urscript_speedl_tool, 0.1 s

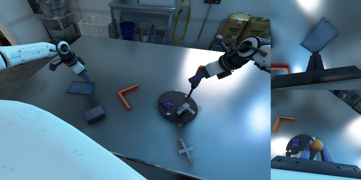R 288 413 454, -22 86 45, 89 -1 45, 34. L -280 526 555, 19 96 19, -68 0 73, 3. Base. Head 33 47. Camera 1325, 0 74 68, 100 0 0

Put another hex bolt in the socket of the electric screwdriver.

speedl(in_tool([0.000, 0.000, 0.000, 0.00, 0.00, 0.00]), a=5) # right
rq_move(255) # right
speedl(in_tool([0.000, 0.000, 0.000, 0.00, 0.00, 0.00]), a=5) # left
rq_move(244) # left
set_base([0.000, 0.000, 0.00])
set_head([0.00, 0.00])
